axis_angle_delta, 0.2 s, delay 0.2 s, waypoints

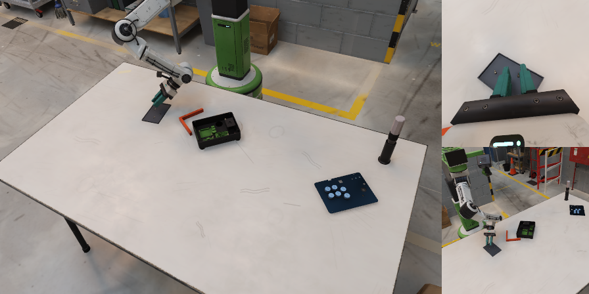R 683 -23 810, 61 -52 -59, -63 -77 3, 22. Base. Camera 1654 1030 1897, -56 -40 -73, -49 86 -9

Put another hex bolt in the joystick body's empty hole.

position: 0.1 -0.9 -1.3; rotation: 0.06 -0.86 -0.51 1.8
base: 0.0 0.0 0.0
